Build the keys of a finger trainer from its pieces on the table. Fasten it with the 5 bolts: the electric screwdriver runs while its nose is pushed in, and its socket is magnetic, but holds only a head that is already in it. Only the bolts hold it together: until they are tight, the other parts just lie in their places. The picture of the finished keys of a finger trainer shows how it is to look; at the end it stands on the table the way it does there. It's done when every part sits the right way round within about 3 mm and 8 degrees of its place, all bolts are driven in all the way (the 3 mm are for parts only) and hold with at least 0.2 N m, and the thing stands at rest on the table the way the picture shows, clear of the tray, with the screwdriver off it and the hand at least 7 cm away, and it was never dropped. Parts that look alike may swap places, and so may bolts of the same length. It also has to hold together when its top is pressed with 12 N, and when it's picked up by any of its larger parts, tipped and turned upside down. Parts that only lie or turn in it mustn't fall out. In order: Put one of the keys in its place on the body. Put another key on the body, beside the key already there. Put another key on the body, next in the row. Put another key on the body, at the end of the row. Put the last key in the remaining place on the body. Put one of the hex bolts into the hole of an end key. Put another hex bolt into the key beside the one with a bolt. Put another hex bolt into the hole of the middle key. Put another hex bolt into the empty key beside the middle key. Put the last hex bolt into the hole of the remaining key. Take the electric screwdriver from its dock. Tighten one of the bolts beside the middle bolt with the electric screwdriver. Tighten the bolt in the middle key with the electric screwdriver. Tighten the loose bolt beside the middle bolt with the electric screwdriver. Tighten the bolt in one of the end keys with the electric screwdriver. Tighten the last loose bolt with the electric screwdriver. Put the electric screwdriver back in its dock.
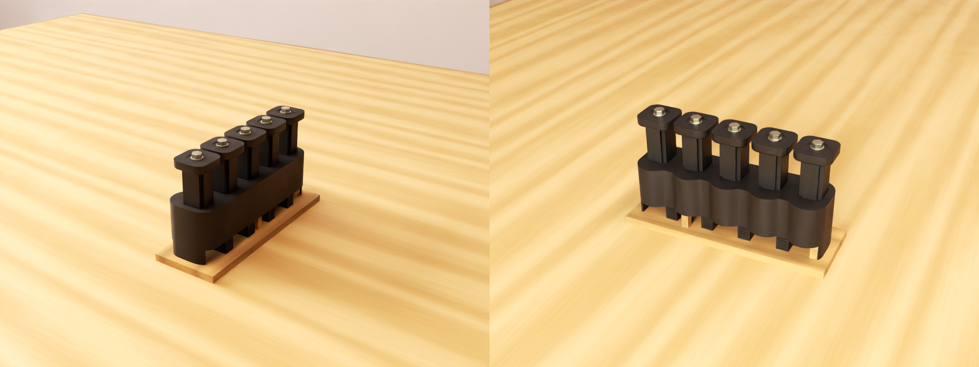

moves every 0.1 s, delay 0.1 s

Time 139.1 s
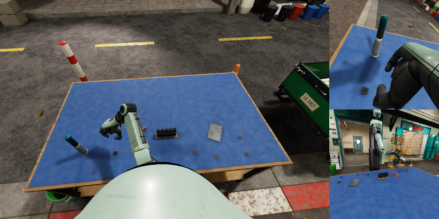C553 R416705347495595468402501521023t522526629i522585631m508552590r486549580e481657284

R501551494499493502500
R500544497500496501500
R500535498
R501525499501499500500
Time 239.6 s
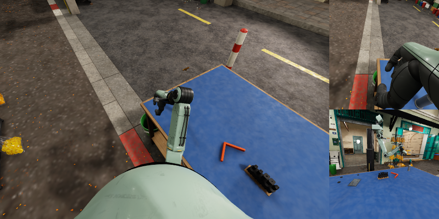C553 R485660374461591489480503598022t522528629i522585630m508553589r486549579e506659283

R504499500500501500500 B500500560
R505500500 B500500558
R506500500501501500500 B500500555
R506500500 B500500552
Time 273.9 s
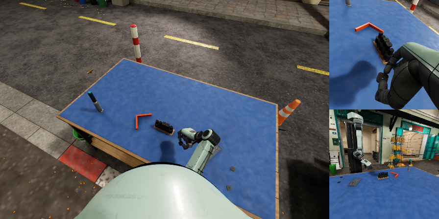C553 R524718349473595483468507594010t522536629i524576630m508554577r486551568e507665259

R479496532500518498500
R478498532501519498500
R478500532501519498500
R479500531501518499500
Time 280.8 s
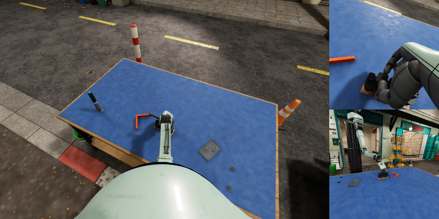C553 R491727394465593507547511588010t523536629i524576631m508554577r486551568e498662275

R501501498
hold
R500500498
R501500498501500500500
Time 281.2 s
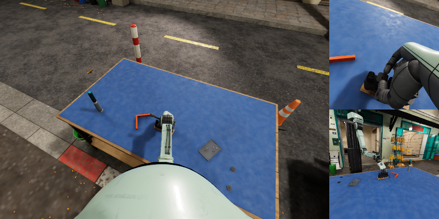C553 R491727393464593507545511589010t523536629i524576631m508554577r486551568e498662275

R501501498503500501500i500496498
R501500498505500502500
R500500499505500502500
R500501499505500502500
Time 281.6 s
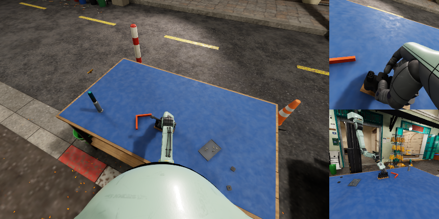C553 R491727392463592511545507589010t523536629i523576630m508554577r486551568e499663272

R500502499506500502500
R500501500506500502500
R500501500
R500501500501500500500
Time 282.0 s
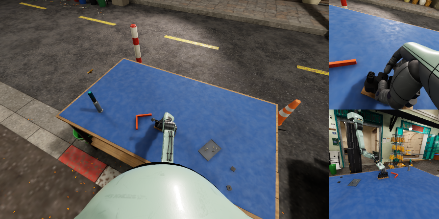C553 R491728393460590519545501589010t523536629i524576630m508554577r486551568e499664268

hold
hold
hold
hold
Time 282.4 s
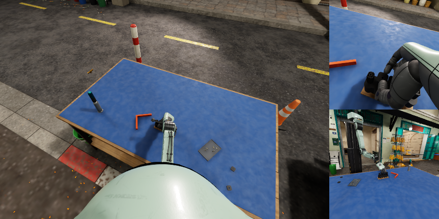C553 R491728393460590519545501589010t523536629i524576630m508554577r486551568e499664268

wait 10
Rt500505498
hold
hold
hold
hold
R499500500500499500500
R499500500500498500500
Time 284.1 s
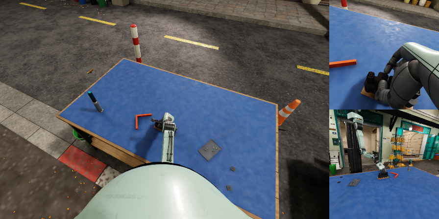C553 R491728393460590519545501589010t523536629i524576630m508554577r486551568e499664268

hold
R499500500500499500500
hold
hold
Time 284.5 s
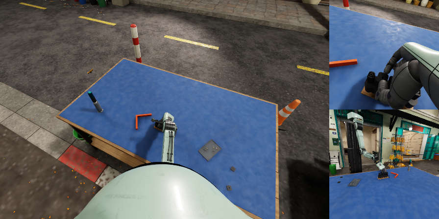C553 R491728393460590518543501590010t523536629i524576630m508554577r486551568e499664268

hold
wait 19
R500501501500501500500
R500501501500502500500
R500500501
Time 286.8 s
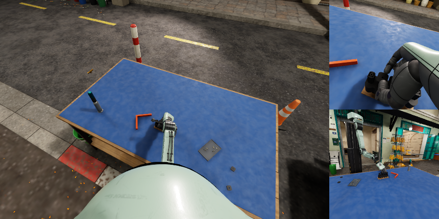C553 R491728393460590518543501590009t523536629i524576630m508554577r486551568e499664269

hold
hold
hold
hold
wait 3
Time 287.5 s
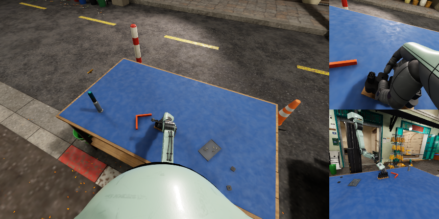C553 R491728393460590519544501590009t522536629i524576630m508554577r486551568e499664269

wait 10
Rt501504498i500496499
hold
hold
hold
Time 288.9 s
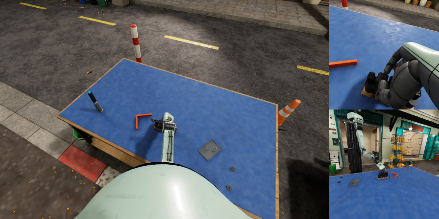C553 R491728393460590519544501590009t523536628i523576630m508554577r486551568e499664269

Rt501504499
Rt500503499i500498499
Rt500501500i500499500
Rt500499500i500501500
hold
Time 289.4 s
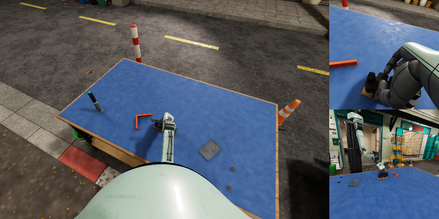C553 R491728393460590519544501590010t523536629i523576630m508554577r486551568e499664269

Rt500498500i500502500
Rt500498500i500503500m500499503r500499502
Rt500498500m500499506r500498506
Rm500500507r500499506
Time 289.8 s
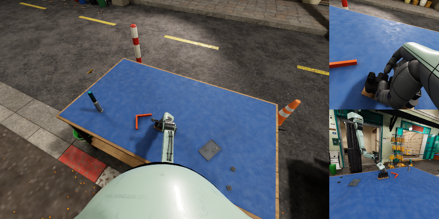C553 R491728393460590519544501590012t523534629i523578631m508554578r486551568e499664269

Rm500500507r500499507
Rm500500506r500499506
Rm500499505
hold
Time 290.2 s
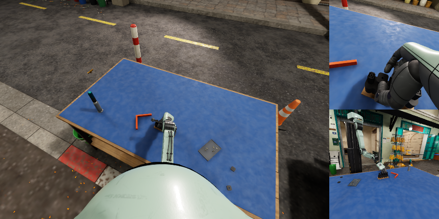C553 R491728393460590519544501590013t522533629i523579631m508553587r487549577e499664269

Rr500500501
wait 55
R500499500t500497500i499503500
R500498500
R500496500t500497500
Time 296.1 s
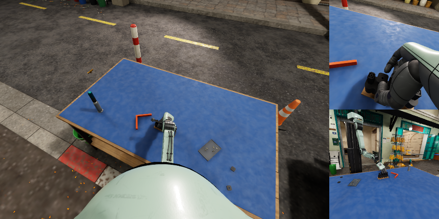C553 R491728393460590519544501590015t522532628i523581631m508552589r486548579e499664269

R500494500t500496500i500503500
R500491500
R500488500
R504485498500501500500
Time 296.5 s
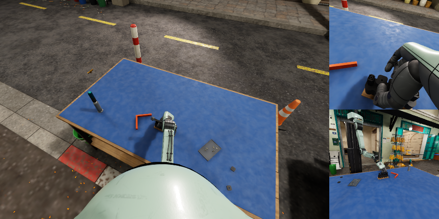C553 R491724393460590519544501590021t522528628i523584631m508552589r486548579e499664268

R510486494500504500500
R517488489499508500500
R525489483499512500500
R532491478499515500500
